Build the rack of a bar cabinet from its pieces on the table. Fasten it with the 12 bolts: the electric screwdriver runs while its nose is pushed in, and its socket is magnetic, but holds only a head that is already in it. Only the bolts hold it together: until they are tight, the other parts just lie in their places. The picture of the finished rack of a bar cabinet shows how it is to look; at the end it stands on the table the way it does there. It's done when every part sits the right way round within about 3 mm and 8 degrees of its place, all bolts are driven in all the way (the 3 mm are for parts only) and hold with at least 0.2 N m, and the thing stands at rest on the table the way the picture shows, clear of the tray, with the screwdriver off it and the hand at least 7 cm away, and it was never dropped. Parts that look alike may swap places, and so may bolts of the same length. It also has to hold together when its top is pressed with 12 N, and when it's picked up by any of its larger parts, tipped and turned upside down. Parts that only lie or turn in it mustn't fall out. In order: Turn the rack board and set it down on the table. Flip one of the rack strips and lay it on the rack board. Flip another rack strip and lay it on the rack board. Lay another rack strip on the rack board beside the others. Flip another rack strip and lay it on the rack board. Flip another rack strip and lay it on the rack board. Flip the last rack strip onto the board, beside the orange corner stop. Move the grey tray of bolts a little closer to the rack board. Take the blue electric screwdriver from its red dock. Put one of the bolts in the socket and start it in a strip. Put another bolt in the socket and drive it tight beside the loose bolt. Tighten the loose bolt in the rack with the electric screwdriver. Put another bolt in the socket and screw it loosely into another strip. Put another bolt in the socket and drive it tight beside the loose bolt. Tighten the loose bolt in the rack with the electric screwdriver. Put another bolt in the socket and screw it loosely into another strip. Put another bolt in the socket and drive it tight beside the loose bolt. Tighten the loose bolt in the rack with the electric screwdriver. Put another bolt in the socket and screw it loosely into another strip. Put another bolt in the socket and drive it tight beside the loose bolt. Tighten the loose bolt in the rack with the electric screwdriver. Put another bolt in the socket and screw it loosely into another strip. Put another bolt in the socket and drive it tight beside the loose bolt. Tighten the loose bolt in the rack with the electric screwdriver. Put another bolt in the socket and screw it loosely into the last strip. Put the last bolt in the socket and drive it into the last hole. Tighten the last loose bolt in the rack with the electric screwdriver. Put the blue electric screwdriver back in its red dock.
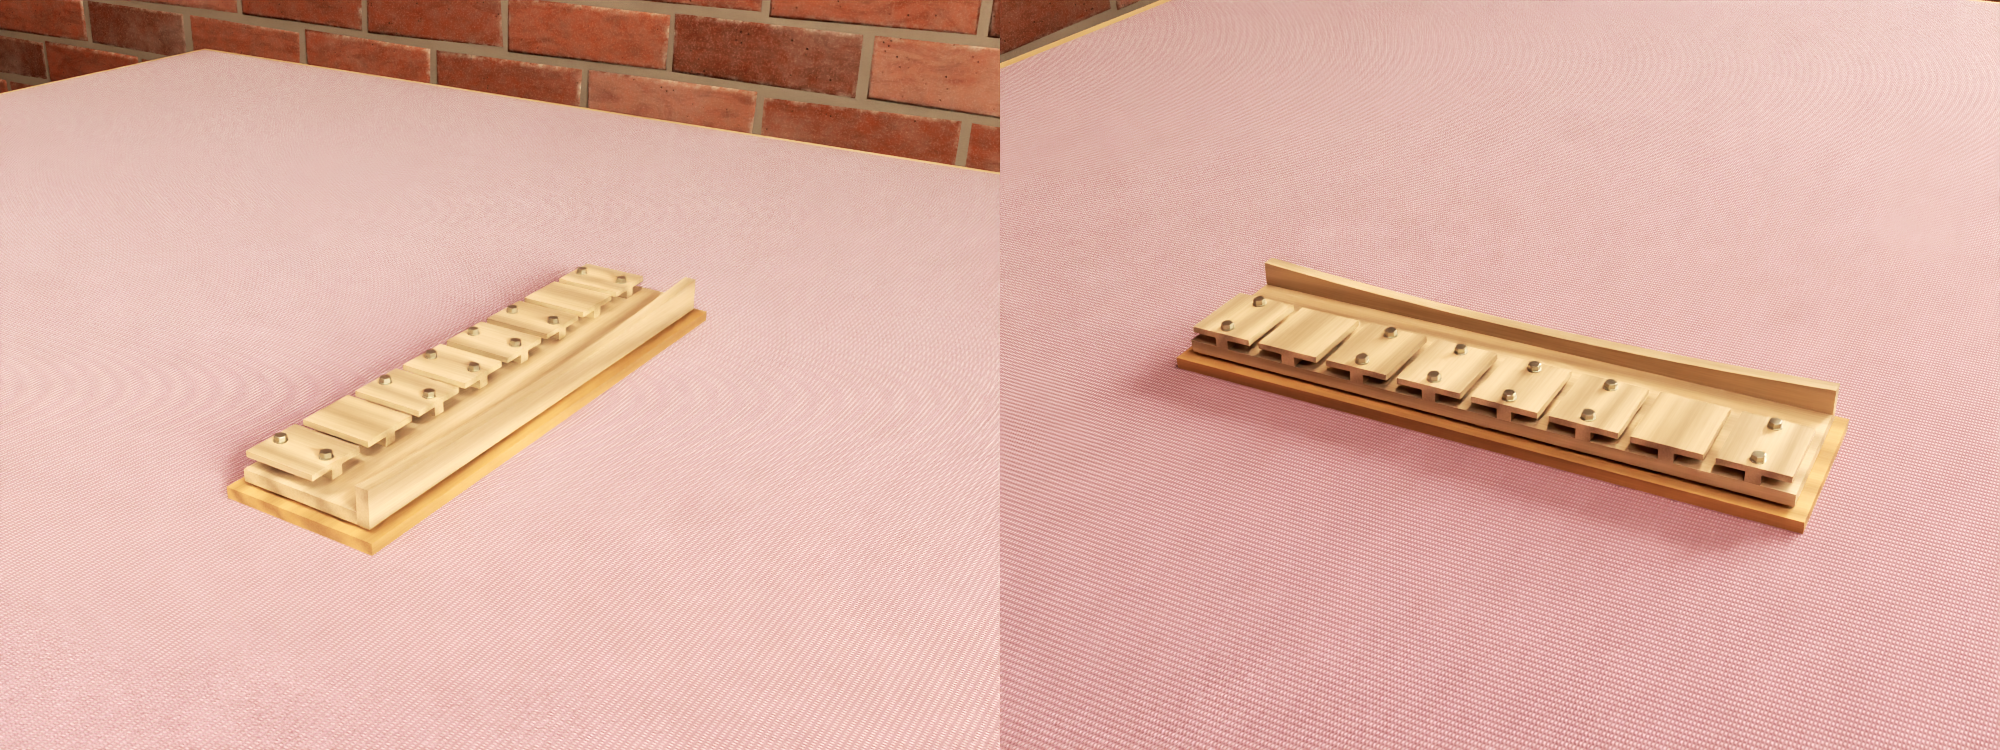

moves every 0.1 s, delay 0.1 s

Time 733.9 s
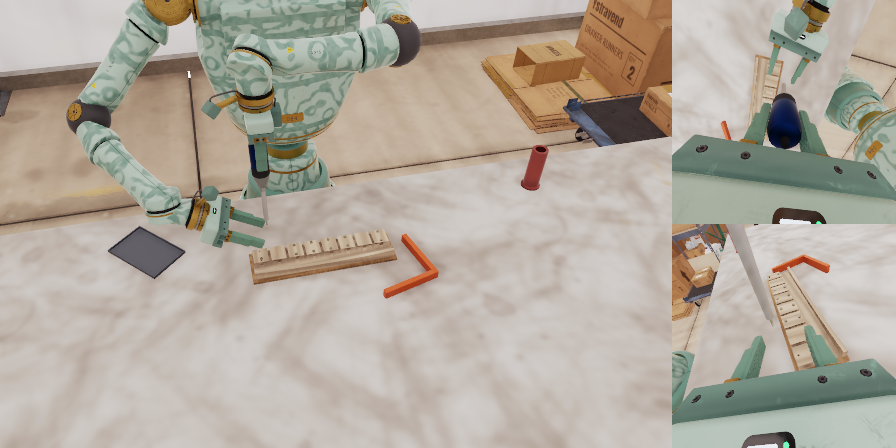C543 R460718475589546507509497400056e363672521 L462671478497600501478498597037e528621509

R494509485500493509500 L492518488
R498509489500497504500 L494519491
R501507496 L497515496
R501505501 L499508500
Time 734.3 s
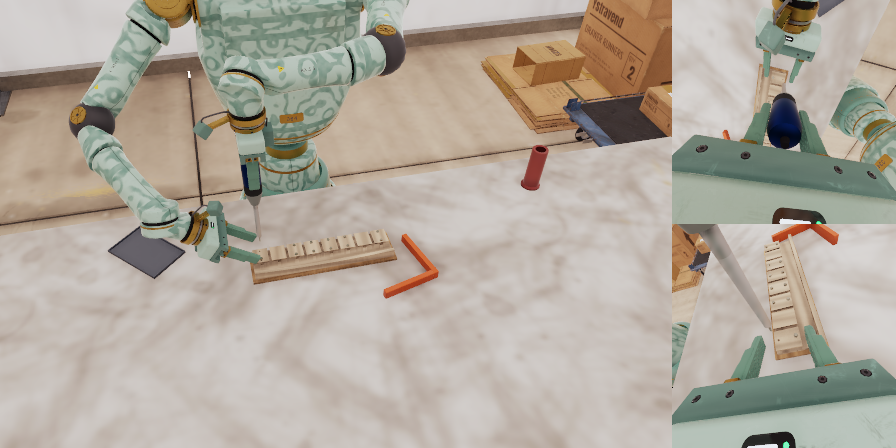C543 R457722468579558517521500402056e369669512 L458678472497600501478498597037e521626510

L501502501
hold
hold
hold
